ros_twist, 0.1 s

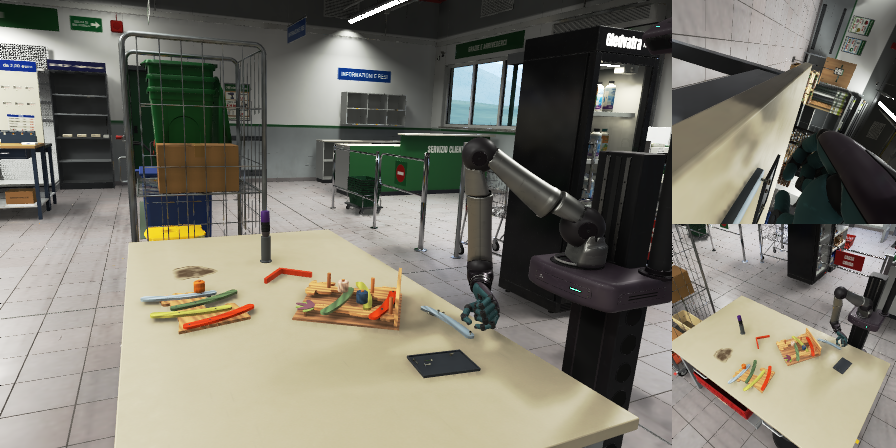R 393 -28 34, 87 23 -45, -26 97 -2, 4, tips 17 33 106, 18 61 108, 6 43 74, -10 40 66, -21 39 59. Base. Camera 1192 922 573, -37 -90 -22, -93 38 3

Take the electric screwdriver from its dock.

twist: {linear: {x: -0.009, y: -0.002, z: 0.027}, angular: {x: -0.02, y: 0.32, z: -0.02}}
gripper: {position: 0.004}
thumb: {thumb_x: 0.000, thumb_y: 0.000, thumb_z: 0.000}
index: {index_x: 0.000, index_y: 0.000, index_z: 0.000}
middle: {middle_x: 0.000, middle_y: 0.000, middle_z: 0.000}
ring: {ring_x: 0.000, ring_y: 0.000, ring_z: 0.000}
little: {little_x: 0.000, little_y: 0.000, little_z: 0.000}
cmd_vel: {linear: {x: 0.000, y: 0.000}, angular: {z: 0.00}}
